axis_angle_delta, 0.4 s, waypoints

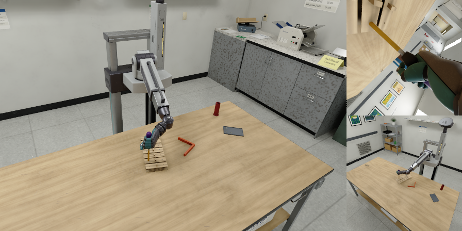R 639 -327 929, -29 -95 -10, 94 -26 -22, 0, tips 36 65 102, 19 31 73, 5 29 74, -8 26 68, -20 28 67. Base. Camera 1591 -749 1815, -69 47 -55, 53 85 6

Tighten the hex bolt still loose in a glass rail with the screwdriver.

position: 0.0 0.0 0.0; rotation: 0.83 -0.55 -0.13 0.4; thumb: -0.2 0.4 -0.2; index: 0.1 -0.2 -0.6; middle: 0.0 0.0 0.0; ring: 0.0 0.1 -0.4; little: 0.2 0.1 -1.3
